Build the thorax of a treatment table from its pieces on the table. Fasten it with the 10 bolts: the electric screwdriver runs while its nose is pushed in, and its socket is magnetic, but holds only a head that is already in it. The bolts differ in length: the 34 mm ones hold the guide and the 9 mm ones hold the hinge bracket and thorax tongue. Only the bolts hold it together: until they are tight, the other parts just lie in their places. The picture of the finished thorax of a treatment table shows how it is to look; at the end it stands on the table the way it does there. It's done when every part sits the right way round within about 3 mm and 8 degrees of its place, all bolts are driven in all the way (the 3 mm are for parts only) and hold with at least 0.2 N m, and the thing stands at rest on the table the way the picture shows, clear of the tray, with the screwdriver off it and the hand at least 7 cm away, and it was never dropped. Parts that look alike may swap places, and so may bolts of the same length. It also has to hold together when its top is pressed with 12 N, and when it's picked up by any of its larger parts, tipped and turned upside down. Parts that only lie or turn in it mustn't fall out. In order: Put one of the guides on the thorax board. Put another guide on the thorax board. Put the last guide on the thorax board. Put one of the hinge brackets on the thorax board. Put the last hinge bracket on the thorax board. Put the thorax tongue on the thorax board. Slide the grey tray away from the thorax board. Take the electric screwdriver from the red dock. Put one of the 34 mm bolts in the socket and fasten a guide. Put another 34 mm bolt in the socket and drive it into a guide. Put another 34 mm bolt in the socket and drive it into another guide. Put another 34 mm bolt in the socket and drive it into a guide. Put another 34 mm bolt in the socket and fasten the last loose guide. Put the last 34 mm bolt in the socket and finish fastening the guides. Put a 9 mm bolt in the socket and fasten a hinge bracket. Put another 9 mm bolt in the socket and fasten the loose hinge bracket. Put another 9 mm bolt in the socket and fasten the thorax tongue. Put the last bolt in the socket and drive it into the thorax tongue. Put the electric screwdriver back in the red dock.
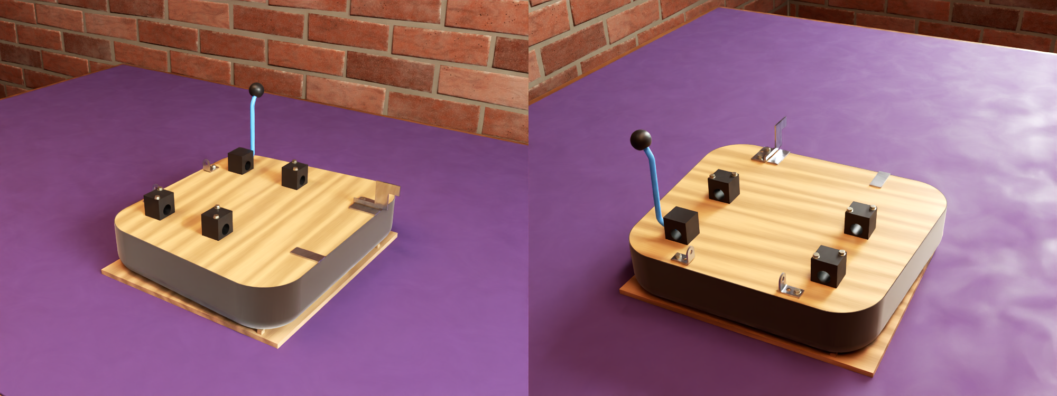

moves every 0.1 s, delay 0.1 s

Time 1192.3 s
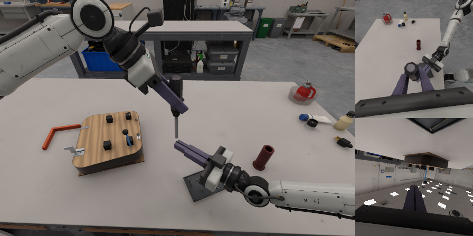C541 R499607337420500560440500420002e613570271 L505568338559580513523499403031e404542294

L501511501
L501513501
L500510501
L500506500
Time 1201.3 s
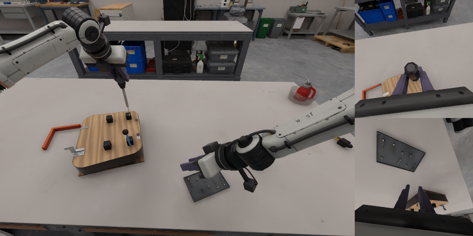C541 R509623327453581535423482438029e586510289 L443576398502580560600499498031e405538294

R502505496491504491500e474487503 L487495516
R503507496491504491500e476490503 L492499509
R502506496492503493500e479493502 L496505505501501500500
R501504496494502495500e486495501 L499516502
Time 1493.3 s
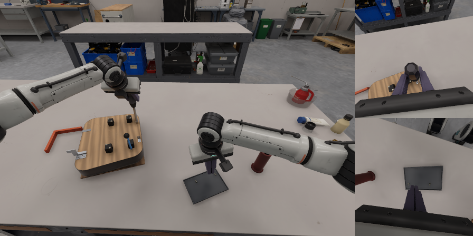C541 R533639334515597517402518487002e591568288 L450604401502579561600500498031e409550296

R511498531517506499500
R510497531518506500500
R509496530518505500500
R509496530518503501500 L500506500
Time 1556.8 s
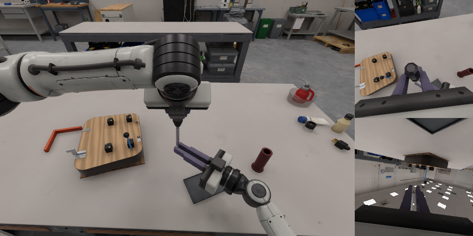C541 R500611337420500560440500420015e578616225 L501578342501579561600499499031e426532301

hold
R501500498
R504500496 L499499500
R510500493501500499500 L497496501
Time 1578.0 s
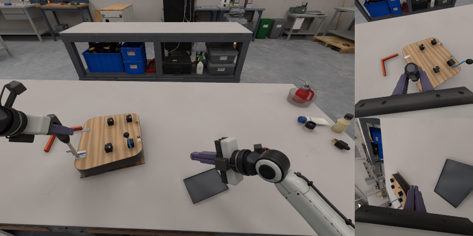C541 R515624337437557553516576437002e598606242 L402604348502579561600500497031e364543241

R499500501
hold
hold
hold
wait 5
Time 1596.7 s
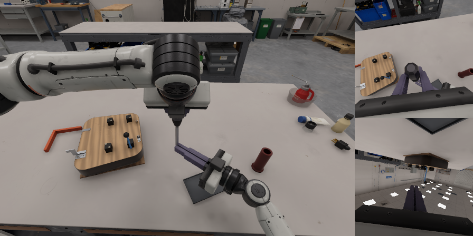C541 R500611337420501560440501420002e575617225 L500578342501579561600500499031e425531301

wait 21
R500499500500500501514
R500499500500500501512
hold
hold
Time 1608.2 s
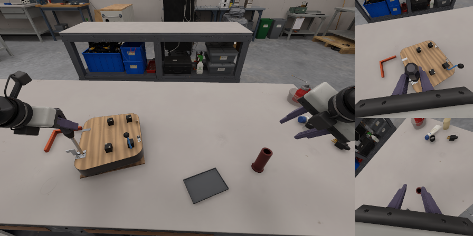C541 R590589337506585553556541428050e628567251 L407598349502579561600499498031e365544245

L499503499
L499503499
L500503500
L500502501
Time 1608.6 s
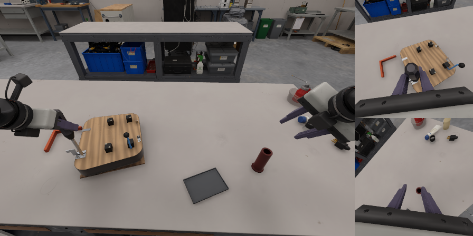C541 R590589337506585553556541428050e628567251 L407600349502579561600499498031e365544244

L500502502
L500501501
L500501499
L500501499
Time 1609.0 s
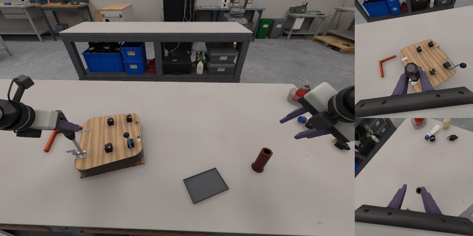C541 R590589337506585553556541428050e628567251 L407601349502579561600499498031e365544245

L500502499
L500503500
L500503500
L500504500
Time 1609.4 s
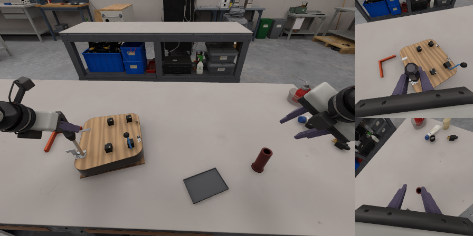C541 R589589337506585553556541428050e628567251 L407602349502579561600499498031e365544245

hold
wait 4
L499504500
L499506499
L499506499
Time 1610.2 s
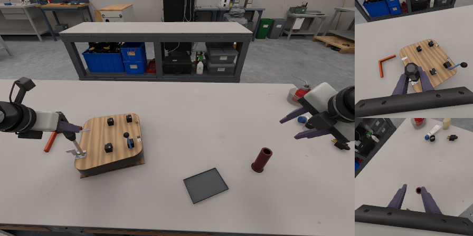C541 R589589337506585553556541428050e628567251 L407603349502579561600499498031e365544245

hold
hold
hold
hold
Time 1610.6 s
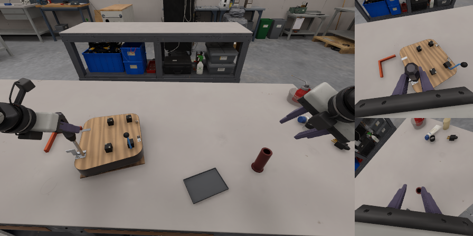C541 R589589337506585553556541428050e628567251 L407603349502579561600499498031e365544245

hold
hold
L500505500
hold
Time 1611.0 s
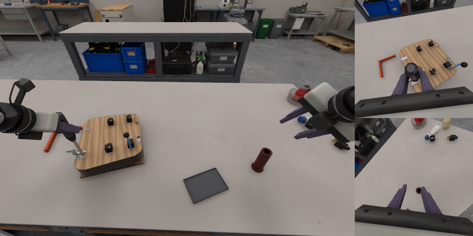C541 R589589337506585553556541428050e628567251 L407603349502579561600499498031e365544245

L500505499
hold
L500506500
hold
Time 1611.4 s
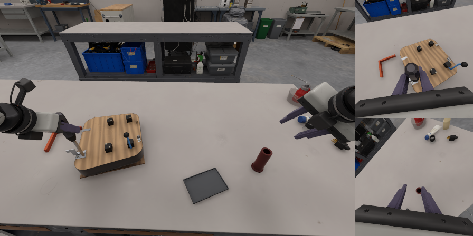C541 R589589337506585553556541428050e628567251 L407603349502579561600499498031e365544245

hold
L499505500
hold
hold
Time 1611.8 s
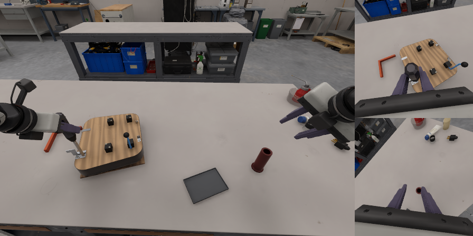C541 R589589337506585553556541428050e628567251 L407603349502579561600499498031e365544245

hold
hold
hold
hold
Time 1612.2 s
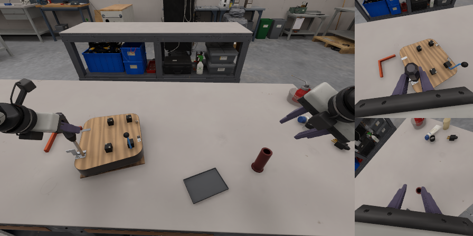C541 R589589337506585553556541428050e628567251 L407603349502579561600499498031e365544245

hold
L500505500
L500506499
hold
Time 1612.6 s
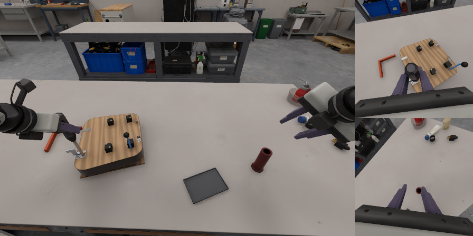C541 R589589337506585553556541428050e628567251 L407603349502579561600499498031e365545245

hold
hold
L499505499
hold
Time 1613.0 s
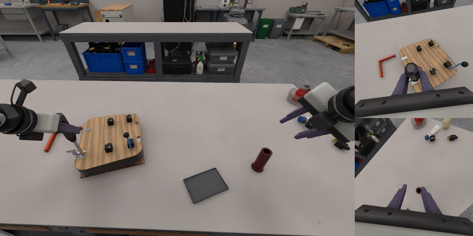C541 R589589337506585553556541428050e628567251 L407604349502579561600499498031e365544245

hold
hold
hold
hold
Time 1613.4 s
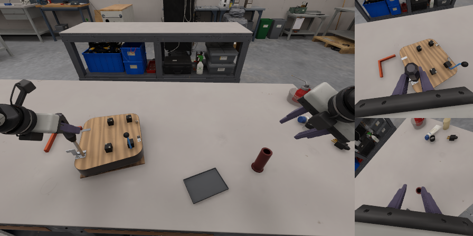C541 R589589337506585553556541428050e628567251 L407604349502579561600499498031e365544245

hold
hold
hold
hold
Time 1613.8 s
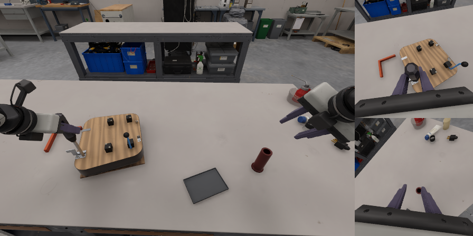C541 R589589337506585553556541428050e628567251 L407604349502579561600499498031e365544245

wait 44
L499503499
L500498500
L500492501
L500486501
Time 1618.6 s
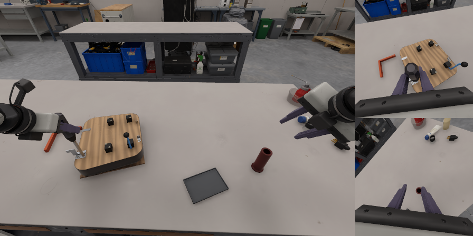C541 R590589337506585553556541428050e628567251 L407603349502579561600499498031e365544245

L501478500
L501474498e500492500
L500468499
L500464500
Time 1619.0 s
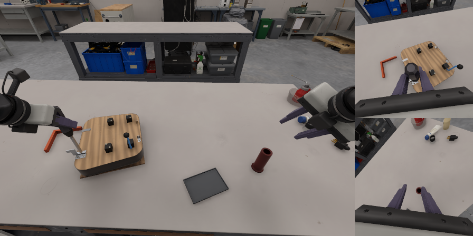C541 R590590337507585553556541428050e628567250 L407594349502579561600499498031e365543245

L500461500
L502461499
L502467498
L501479499
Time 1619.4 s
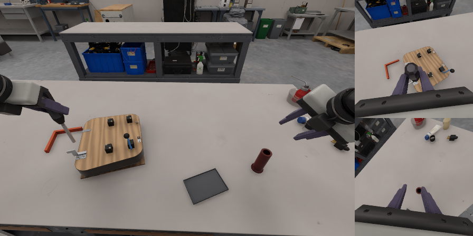C541 R590591337506585553556541428050e628568250 L407578349502579561600499498031e366541247

L500489501
L499495501
hold
hold
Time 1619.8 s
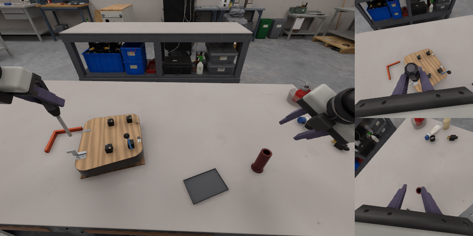C541 R590590337506585553556541428050e628568250 L407573349502579561600499498031e366540248

L500499500
hold
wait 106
R501500499 L501499500 B500500496
R506500496500501500500 L506499503500501500500 B500500485
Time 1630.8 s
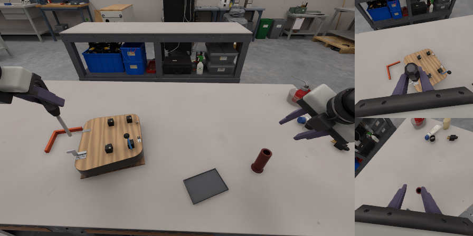C541 R590590337507585553556541428050e628568250 L407573349502579561600499498031e366540248

R514500490500503500500 L516499509500503500500 B500500471
R521500484500505500500 L525499515500505500500 B500500457
R524500482500505500500 L528499516500506501500 B500500446
R522500482500505500500 L526499514500505501500 B500500438
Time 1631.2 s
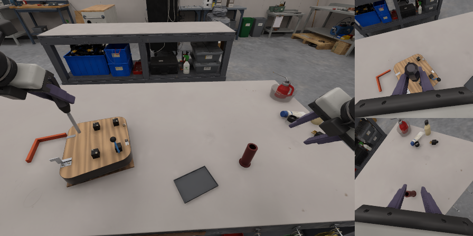C541 R598590331510585552552541425050e633563241 L417574355506580560600499491031e369541257

R519500484499505500500 L522498512500504500500 B500500432
R514500488499503500500 L517498509501503500500 B500500429
R509500492500502500500 L511498505501502500500 B500500430
R503500497e503491494 B500500434
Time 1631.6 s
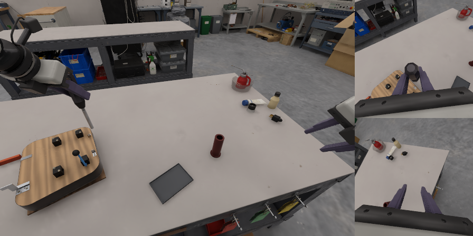C541 R604590326513585552548540422050e636555232 L424573359509580560599500486031e372542263

R497500502500499500500 L496499497 B500500441
R492500507500498500500 L489499494500498500500 B500500450
R486500511500497500500 L483499491500496499500 B500500462
R482500515499496499500 L478499487500496499500 B500500475
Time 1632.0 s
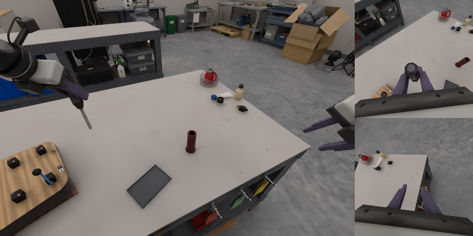C541 R600590329511585552550541423050e635559237 L420573357507580560599499489031e371542260

R478500518500495499500 L473500484500495500500 B500500490
R476499518500495500500 L472500483500495500500
R480500515500495500500 L476499485500495500500
R488500509 L486499491
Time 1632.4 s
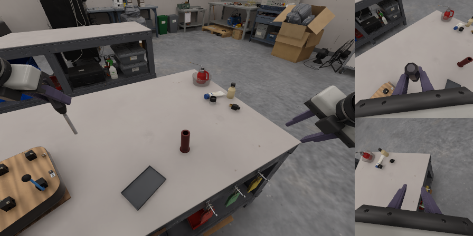C541 R591590336507585552556540427050e629567249 L409573350503579561600499496031e367541249

R496500503 L495499496
R499500501
hold
hold
R500500500
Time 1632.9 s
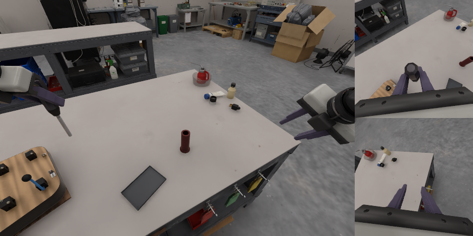C541 R590590337507585553556540428050e628567250 L407573349502580561600499497031e366541248

R499500500500499500500 L499499499500499500500
R500500500500500500500 L500499500500500500500
hold
hold
hold
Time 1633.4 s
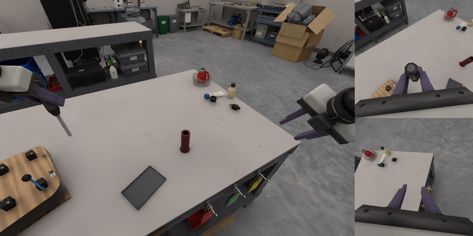C541 R590590337507585553556540428050e628567251 L407573349502580561600499497031e366541248

hold
L503499500
L507500500500501500500
L518500503500503500500
L532500506499505500500
L541500507499506500500
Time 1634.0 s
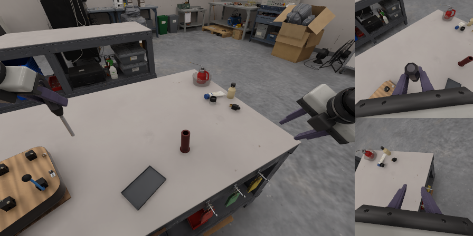C541 R590590337507585553556540428050e628567251 L413574350504580560600499494031e368542254

L545500508499506500500
L547501509500507500500
L548503510500507500500
L549504510500507500500e521500531
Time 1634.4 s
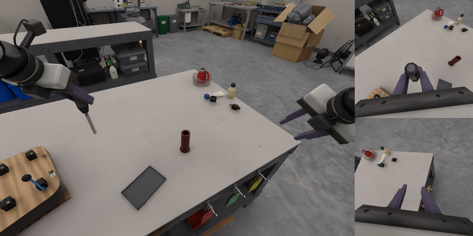C541 R590590337507585553556540428050e628567251 L434574354510581558599499484031e376543268

L549504509500507500500
L549502509500507499500
L549502509500508499500
L550500510500508500500e529498527
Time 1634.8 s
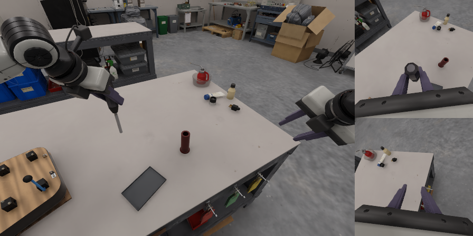C541 R590592337507585553556540428050e628568250 L456577358516581556596499473031e387545282

Re500503501 L551501510501507500500
L550501510501507500500e532499524
L548500511501507500500
L548498511501507499500
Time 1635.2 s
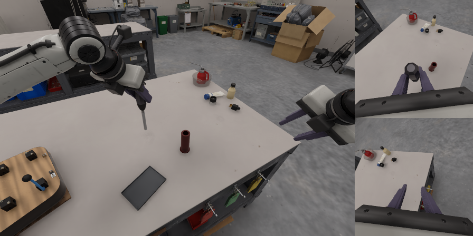C541 R590590337507585552556540428050e628567250 L478577363522581555593500463031e402543293

L548501511501507499500
L548503511501507499500
L547504510501507499500e535499512
Re500500499 L540507508501506499500
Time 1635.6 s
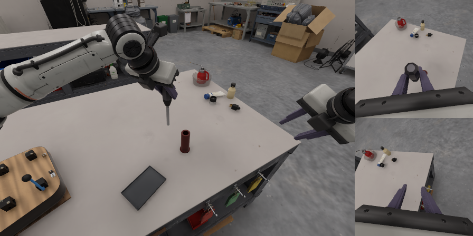C541 R590591337507585552556540428050e628567250 L500579368529580552588499453031e418543300

L531509504501504500500e523503506
Re500503502 L521514502501503500500
L511514502
L504514501
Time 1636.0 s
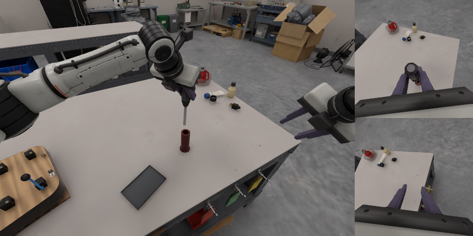C541 R590590337507585553556540428050e628567250 L512583370532580552585500448031e426545301

L501509501
L500503500
hold
hold
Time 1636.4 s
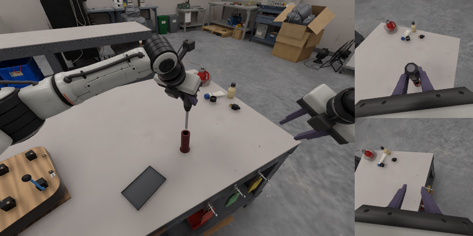C541 R590591337507585552556540428050e628567250 L513587371532580551585500448031e426546302

hold
L500499500
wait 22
L500501500
L500503500
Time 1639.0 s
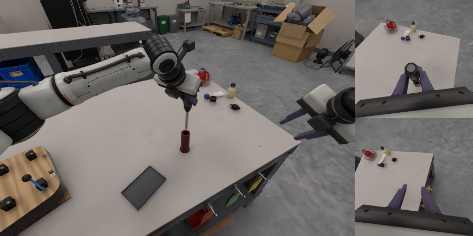C541 R590590337507585553556540428050e628567250 L513587371532580551585500448031e426547302

L499507499
L499512499
L499518499
L500521498
